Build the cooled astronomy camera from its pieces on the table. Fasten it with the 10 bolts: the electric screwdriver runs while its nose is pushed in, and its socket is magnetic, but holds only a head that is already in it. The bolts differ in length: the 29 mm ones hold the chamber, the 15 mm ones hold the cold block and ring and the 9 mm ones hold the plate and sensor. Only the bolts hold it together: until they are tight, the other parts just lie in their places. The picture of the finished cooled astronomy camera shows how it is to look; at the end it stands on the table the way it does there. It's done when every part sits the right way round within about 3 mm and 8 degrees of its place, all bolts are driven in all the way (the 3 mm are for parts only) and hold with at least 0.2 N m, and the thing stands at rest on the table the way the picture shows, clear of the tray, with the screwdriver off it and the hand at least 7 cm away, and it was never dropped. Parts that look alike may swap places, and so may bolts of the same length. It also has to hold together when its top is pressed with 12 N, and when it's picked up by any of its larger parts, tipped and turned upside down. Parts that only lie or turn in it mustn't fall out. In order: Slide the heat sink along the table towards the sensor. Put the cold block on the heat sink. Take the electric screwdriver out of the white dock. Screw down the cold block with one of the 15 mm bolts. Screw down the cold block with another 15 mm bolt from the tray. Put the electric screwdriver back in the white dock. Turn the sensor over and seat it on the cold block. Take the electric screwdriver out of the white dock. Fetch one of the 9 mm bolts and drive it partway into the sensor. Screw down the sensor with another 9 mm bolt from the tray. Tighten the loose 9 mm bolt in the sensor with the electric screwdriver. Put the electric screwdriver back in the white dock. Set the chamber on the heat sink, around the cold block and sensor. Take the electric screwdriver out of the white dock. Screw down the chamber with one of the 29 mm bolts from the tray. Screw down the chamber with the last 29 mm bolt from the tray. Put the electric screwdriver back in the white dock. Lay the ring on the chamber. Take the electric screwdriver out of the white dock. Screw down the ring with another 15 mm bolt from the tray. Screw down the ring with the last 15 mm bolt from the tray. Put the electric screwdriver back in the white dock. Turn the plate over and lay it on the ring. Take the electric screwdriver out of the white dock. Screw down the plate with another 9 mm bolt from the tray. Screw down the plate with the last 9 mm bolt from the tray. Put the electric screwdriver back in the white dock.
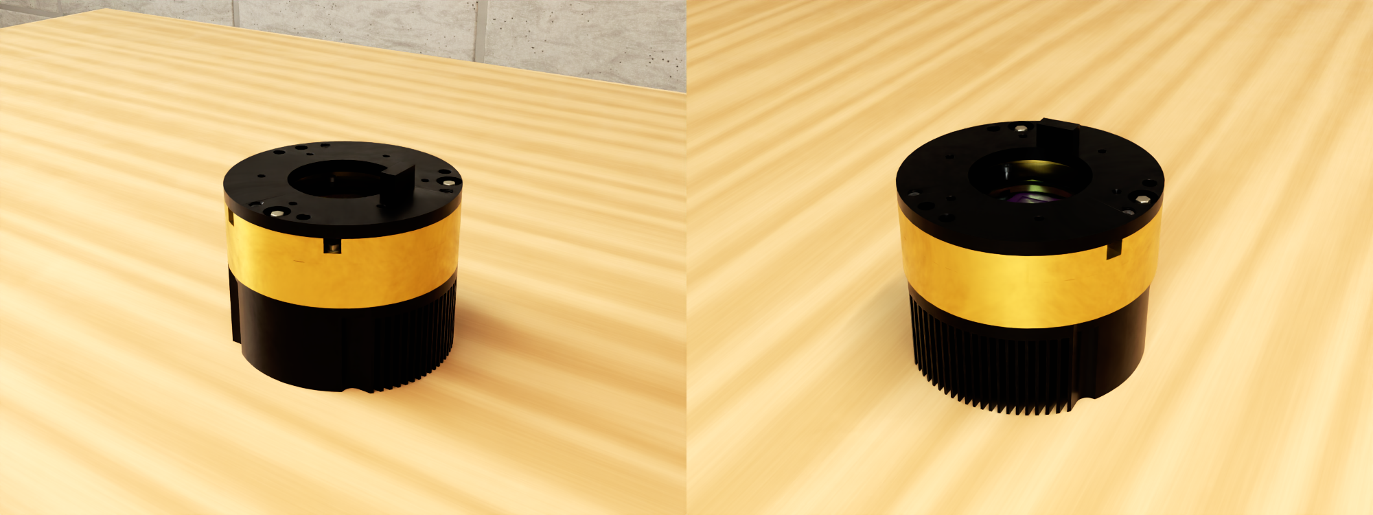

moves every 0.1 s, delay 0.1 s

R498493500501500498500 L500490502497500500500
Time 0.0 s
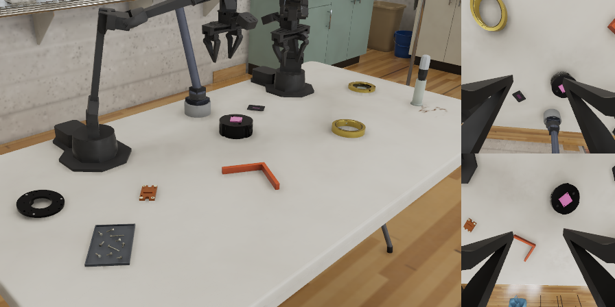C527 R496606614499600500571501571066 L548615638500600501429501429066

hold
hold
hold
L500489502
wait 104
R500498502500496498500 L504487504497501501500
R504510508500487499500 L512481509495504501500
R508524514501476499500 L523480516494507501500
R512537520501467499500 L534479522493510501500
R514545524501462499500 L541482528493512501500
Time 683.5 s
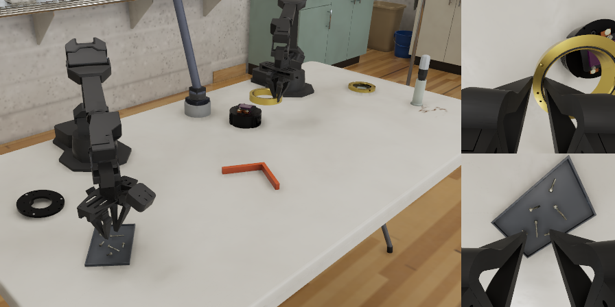C527 R437667474500600503553497585031 L538649649498600498435500576014

L430498519497561500500
L434499521497558500500
L442501520497552500500
L455505518497542501500
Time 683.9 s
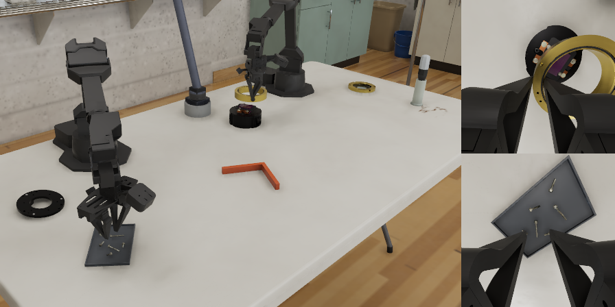C527 R437667474500600503553497585031 L518651655498600499496501600014

L469507514498530501500
L481507509499518500500
L489505505499509500500
hold
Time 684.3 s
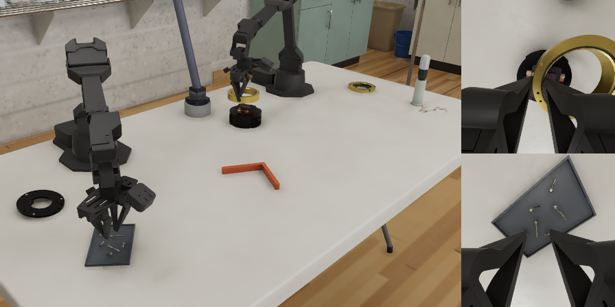C527 R437667474500600503553497585031 L508653660498600499528502596014

hold
hold
hold
hold
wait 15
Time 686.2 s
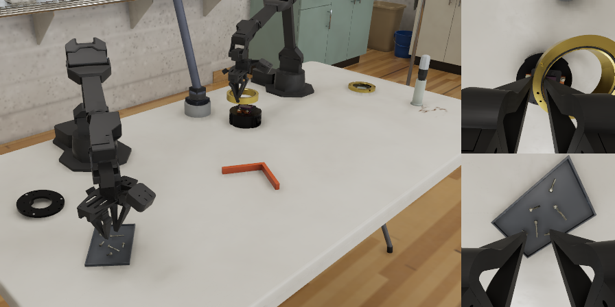C527 R437667474500600503553497585031 L508654660498600498530502595014

L499497499499501501500
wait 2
L499496498
L500495490
L501495481
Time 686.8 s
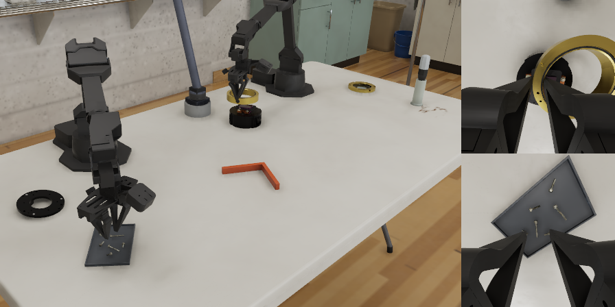C527 R437667474500600503553497585031 L508655660498600499531502595014

L503496471498500502500
L505498468
L505502471498501502500
L504503477
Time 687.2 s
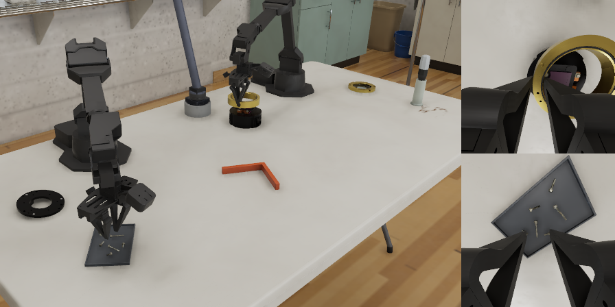C527 R437667474500600503553497585031 L509656653498600498531502595014

L502503485
L501502492
L499498495498500501500
hold
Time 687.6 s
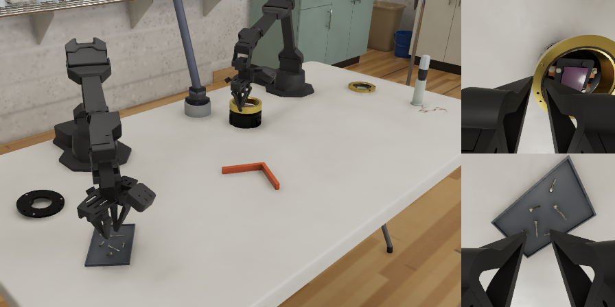C527 R437667474500600503553497585031 L510659649498600499532502595014

hold
hold
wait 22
L500491497498497501500
L501484496496492503500
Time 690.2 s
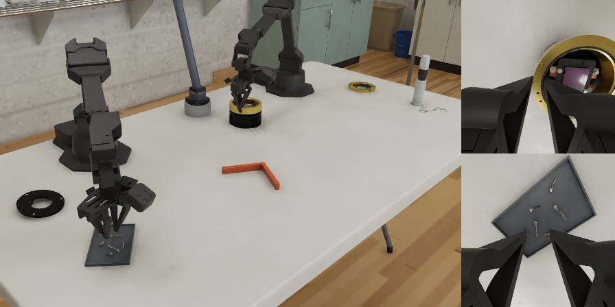C527 R437667474500600503553497585031 L510659649498600499532502595014

L503480496495487503500
L505480496495484504500
L507479496496483504500
L507477495495482504500
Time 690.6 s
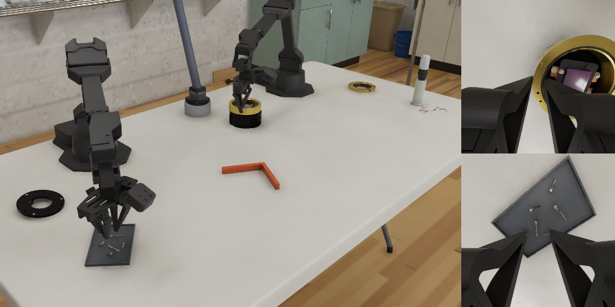C527 R437667474500600503553497585031 L511660649498600499521502598014

L507477495495484503500
L504477496
hold
hold
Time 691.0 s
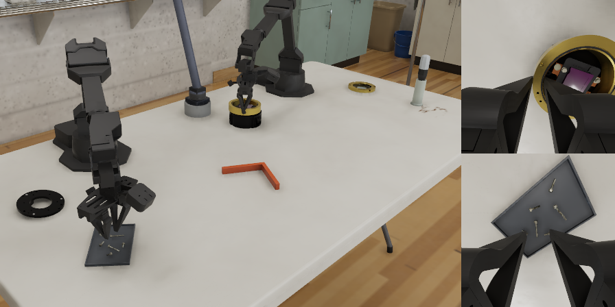C527 R437667474500600503553497585031 L513660649497600499505502600014

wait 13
L501476497
L502476496
hold
L502477495
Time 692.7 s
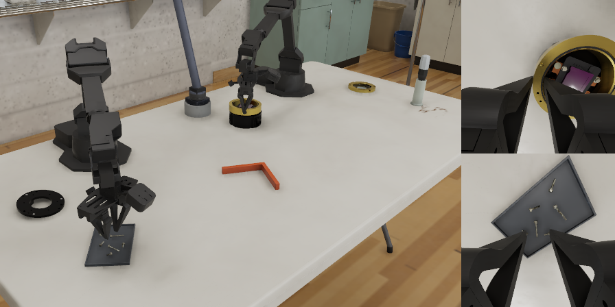C527 R437667474500600503553497585031 L514660649498600499503502600014

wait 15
L499478496
L499479496
L499480496495500503500
L499481496
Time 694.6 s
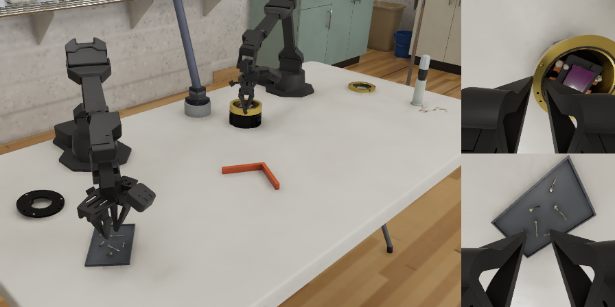C527 R437667474500600503553497585031 L514660648497600498503502600014

L499482497
L499483497
L499484497
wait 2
L499483498
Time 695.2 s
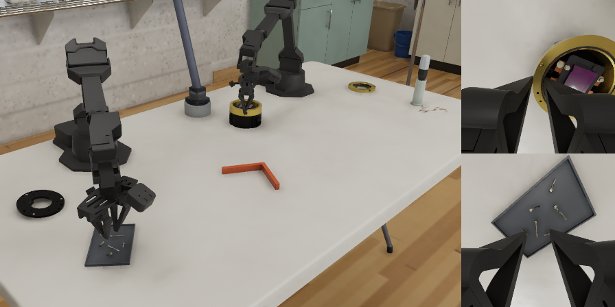C527 R437667474500600503553497585031 L514661648497600498503503600014

hold
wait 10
L498480497
L498473497495501502500
L497469497
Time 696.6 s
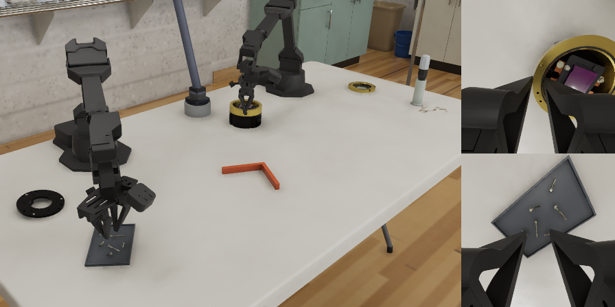C527 R437667474500600503553497585031 L514661648497600498503503600014

L497468496
hold
L496470495
hold
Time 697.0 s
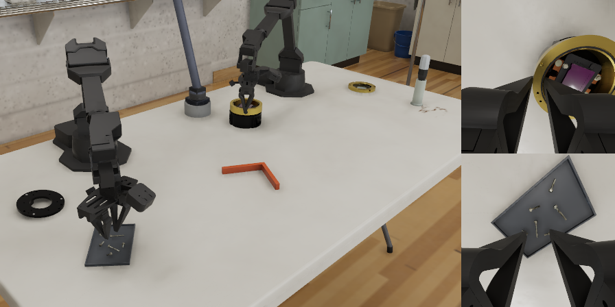C527 R437667474500600503553497585031 L514660648498600499503502600014

hold
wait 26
L496477497495501502500
L496487498497502502500
L496496500498503501500
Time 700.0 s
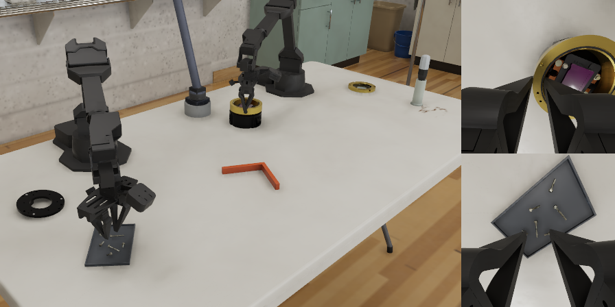C527 R437667474500600503553497585031 L514660648498600498504502600014

L496497500499502501500
hold
L497497500499501501500
hold
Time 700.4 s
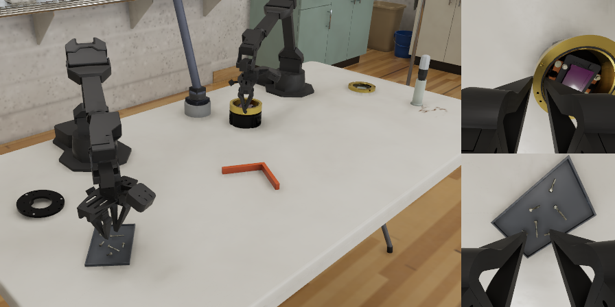C527 R437667474500600503553497585031 L514660648498600498505502600014

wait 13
L498496499
L498496498
L499497498
L499498498
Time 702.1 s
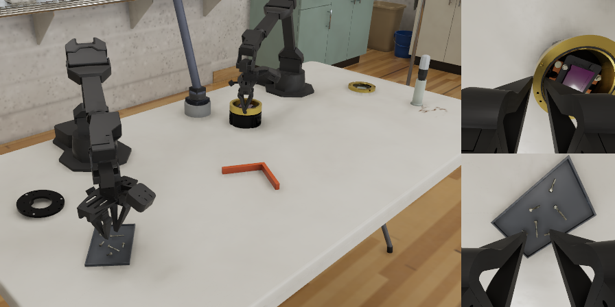C527 R437667474500600503553497585031 L514660648498600498506502600014

L499498498
L500498498
L500499499
hold
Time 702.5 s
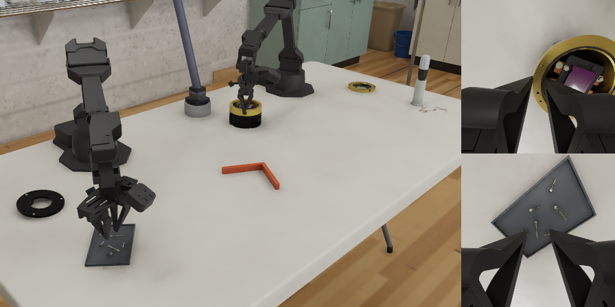C527 R437667474500600503553497585031 L514661648497600498506502600014

hold
hold
hold
hold
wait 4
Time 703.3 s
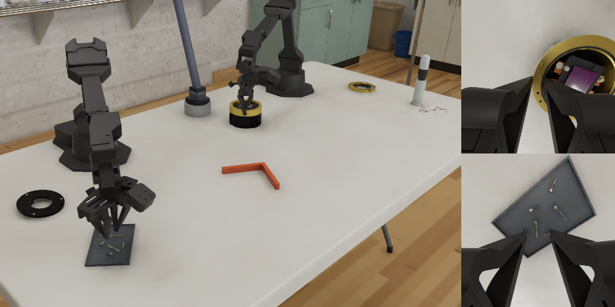C527 R437667474500600503553497585031 L514661648497600498506502600014

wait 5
L499490499498500501500
L498476498496499502500
L497467497495499503500
L496466497
hold
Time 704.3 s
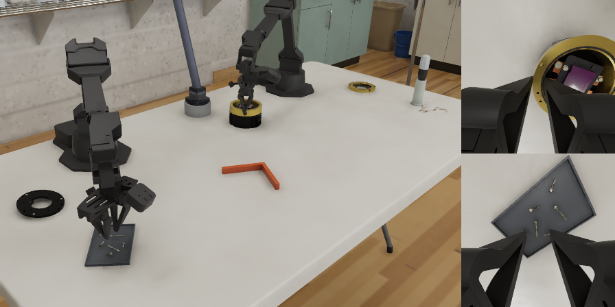C527 R437667474500600503553497585031 L514661649498600499506501600014

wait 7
L496472496
hold
hold
hold
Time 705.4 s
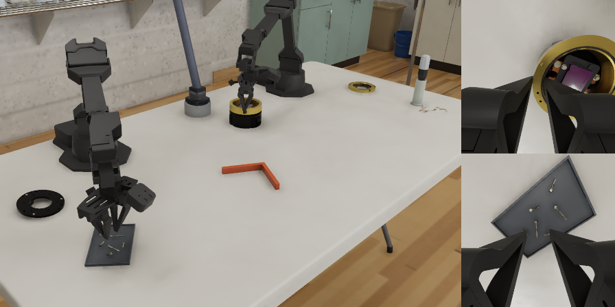C527 R437667474500600503553497585031 L514660648498600499505501600014

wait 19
L497475497
L497477497
L497478498
L498479498
L498479498
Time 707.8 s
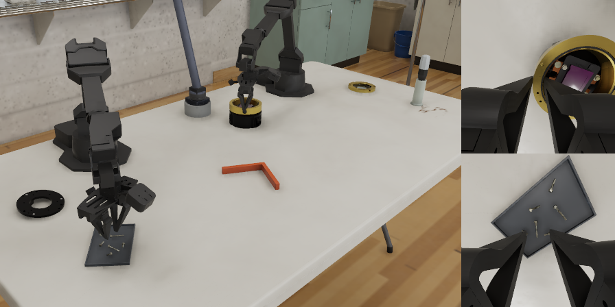C527 R437667474500600503553497585031 L513660648497600498505502600014

L498478498
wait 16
L498477497
L498478497
L497479497
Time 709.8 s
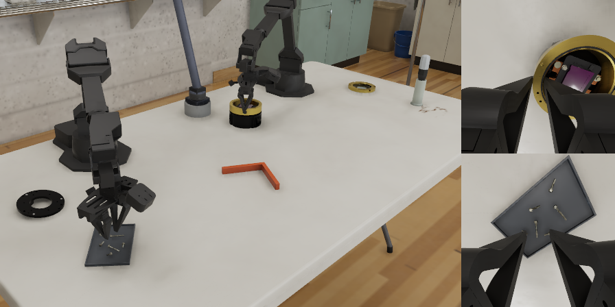C527 R437667474500600503553497585031 L514660648497600498505502600014

L497480497
L497481497
L498482498
L498483498
L498484498
hold
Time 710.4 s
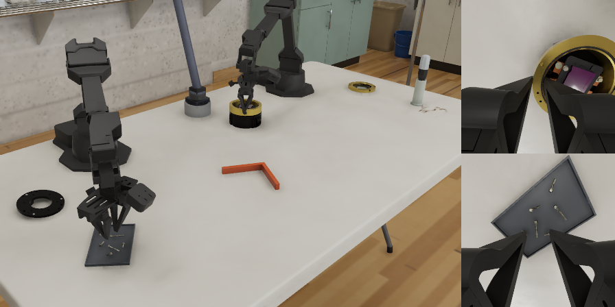C527 R437667474500600503553497585031 L513661648497600497505503600014

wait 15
L497483498
hold
L497484498
L498484498
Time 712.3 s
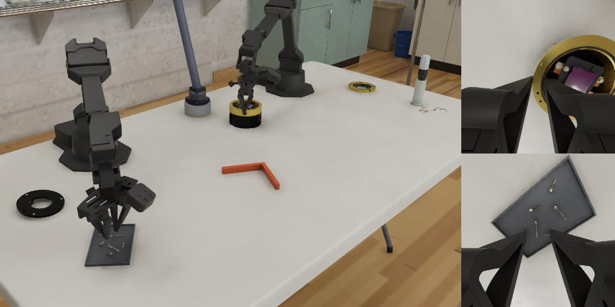C527 R437667474500600503553497585031 L513661648497600497505503600014

L498485498
L498485498
hold
L499485498
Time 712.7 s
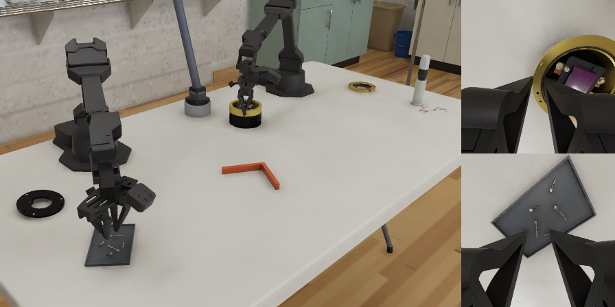C527 R437667474500600503553497585031 L513661648497600497505503600014

hold
hold
hold
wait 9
L499485498497500502515
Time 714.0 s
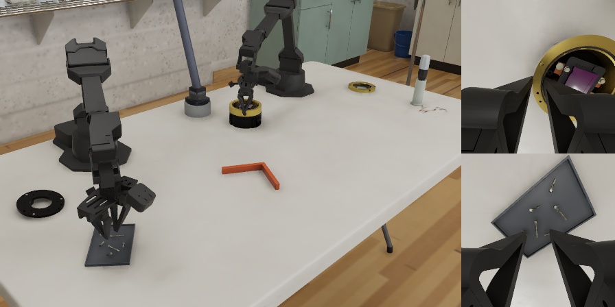C527 R437667474500600503553497585031 L513661648496600497505504600014

L499485498497500502505
hold
hold
L499485498
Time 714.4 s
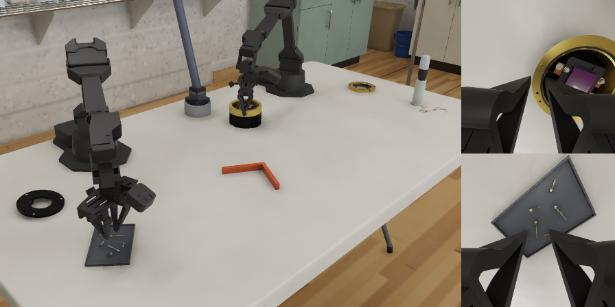C527 R437667474500600503553497585031 L513661648496600497505504600019

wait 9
L499483498
L498476497496500502500
L498467495496500503540
L497455494495500503540
L496446494495500503540
L497443496494500503500
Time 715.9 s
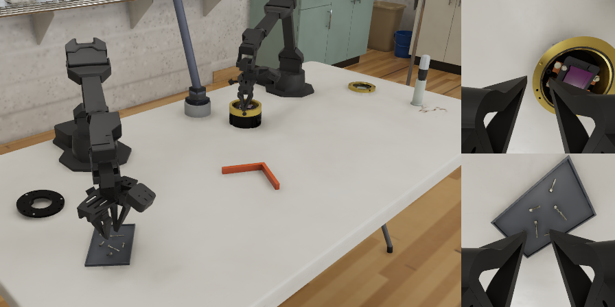C527 R437667474500600503553497585031 L513658648496600498505502600033

L498444498
L498450500
L498456500
hold
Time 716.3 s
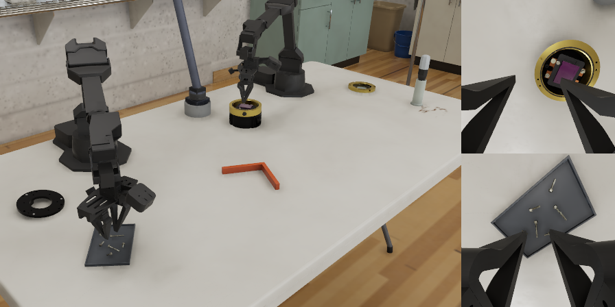C527 R437667474500600503553497585031 L513649648496600497505503600059

hold
hold
hold
hold
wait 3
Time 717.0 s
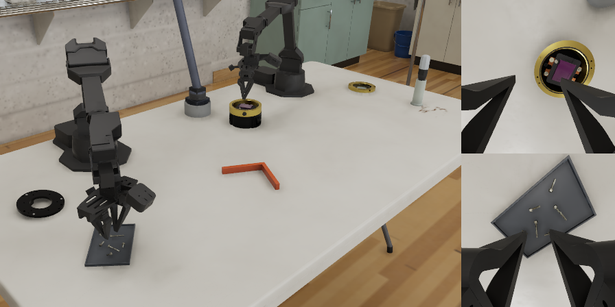C527 R437667474500600503553497585031 L513647648496600497505503600059

hold
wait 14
L499477503495502502490
L500479513496505501500
L503482526497509500500
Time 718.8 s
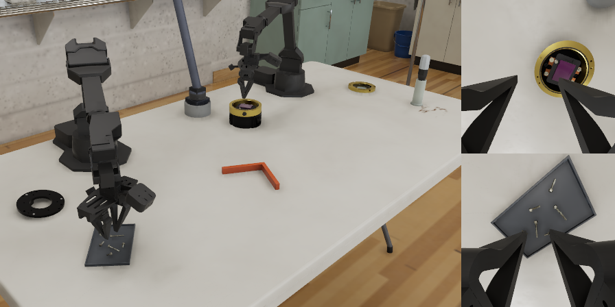C527 R437667474500600503553497585031 L513646649496600497506503600050

L505485538497513500500
L508488545498516500500
L510492549498517500500
L511496547498515500500
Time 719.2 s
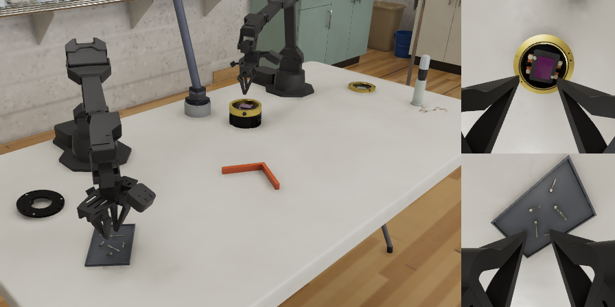C527 R437667474500600503553497585031 L515647660498600499520501598049

L509501538497511500500
L507504526497508500500
L504508515499505500500
L501507508
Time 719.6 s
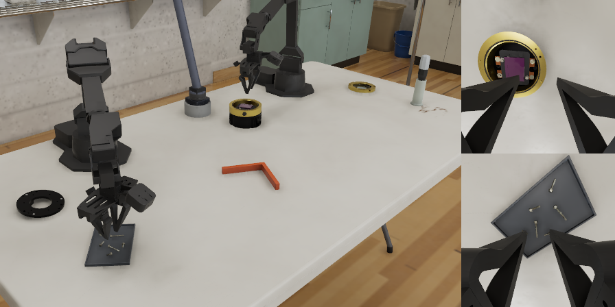C527 R437667474500600503553497585031 L518651672500600501531499595049

L500501503499501501500
hold
hold
hold
hold
hold
hold
L498495500
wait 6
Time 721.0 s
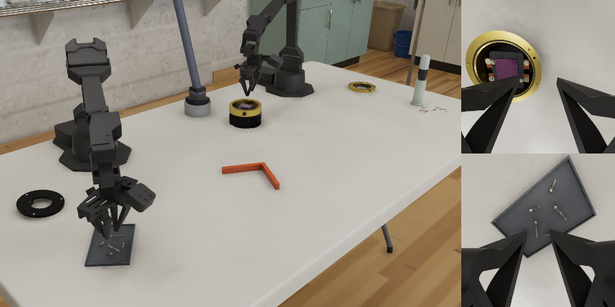C527 R437667474500600503553497585031 L518654673500600502532498595049

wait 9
L498493496498499501500
L495490485498496501500
L492486471498492501500
L490484457499488500500
L490485449499486500500
L491487448499485500500
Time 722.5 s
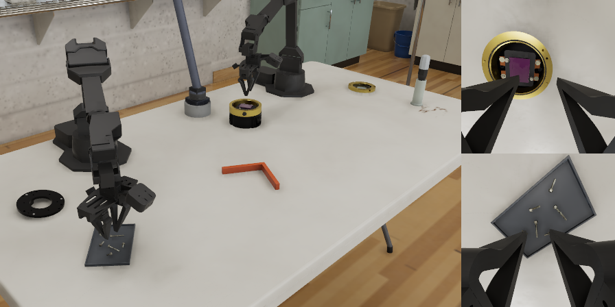C527 R437667474500600503553497585031 L517651667500600501526499596049

L493492452498486501500
L494498460498488501500
L495504469498491501500
L497507481
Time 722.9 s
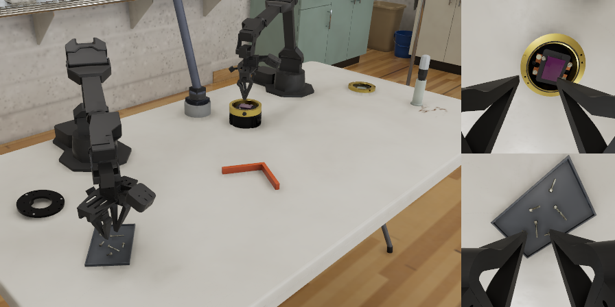C527 R437667474500600503553497585031 L514650653500600501511499599049

L498506489499497500500
hold
hold
L499495495
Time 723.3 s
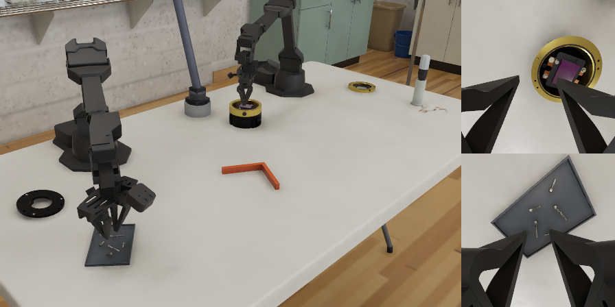C527 R437667474500600503553497585031 L514653649501600502507498600049

hold
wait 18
L499497496498499501478
L498503497
L498509497
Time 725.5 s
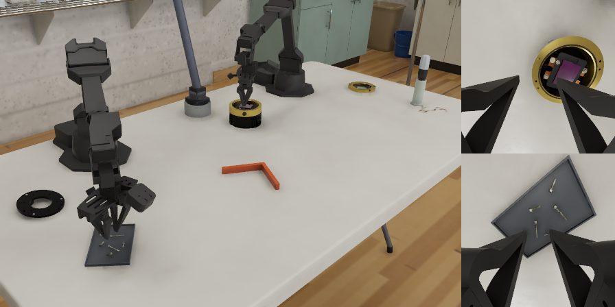C527 R437667474500600503553497585031 L513654649501600502507498600048

L498512498
L498511498499500501500
hold
L499502499
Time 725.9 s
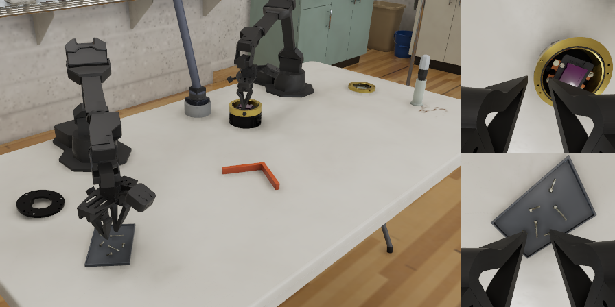C527 R437667474500600503553497585031 L513657648500600500506500600027

hold
hold
hold
hold
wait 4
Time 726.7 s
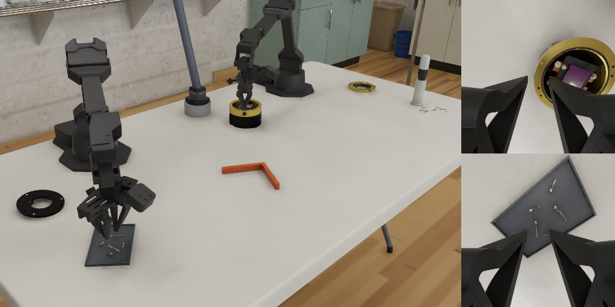C527 R437667474500600503553497585031 L513658648500600500506500600027

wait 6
L499500499
L500503500
L499507500
L498509501
L498507501
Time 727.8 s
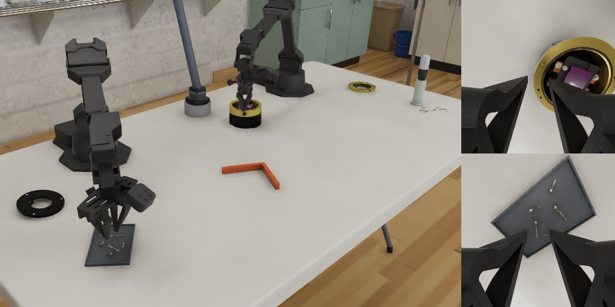C527 R437667474500600503553497585031 L513660648500600500506500600027

L498504501
hold
hold
hold
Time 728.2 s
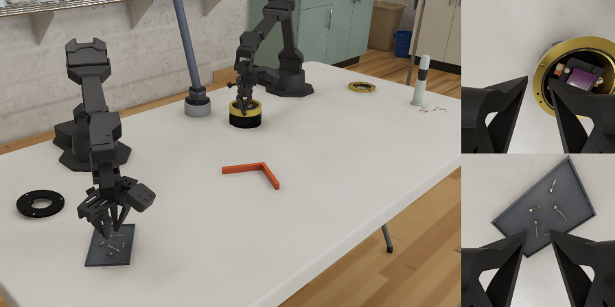C527 R437667474500600503553497585031 L513662648500600500506500600027

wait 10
L498498500499500501472
hold
hold
hold
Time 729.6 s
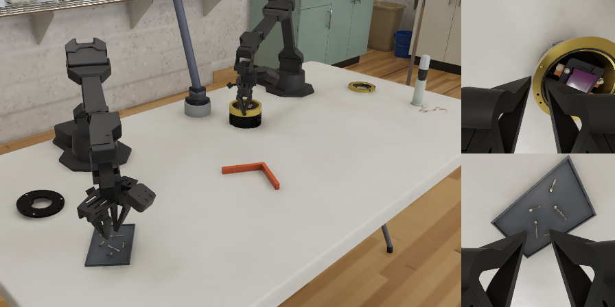C527 R437667474500600503553497585031 L513662648500600500506500600014

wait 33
L498490498498500501500
L496477495496500503500
L496470494495500503500
L495469494494500503500
L496472494
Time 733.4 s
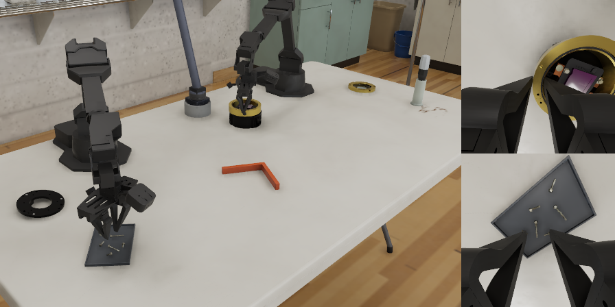C527 R437667474500600503553497585031 L513661648499600500506500600014

hold
hold
hold
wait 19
L494476497494505504500
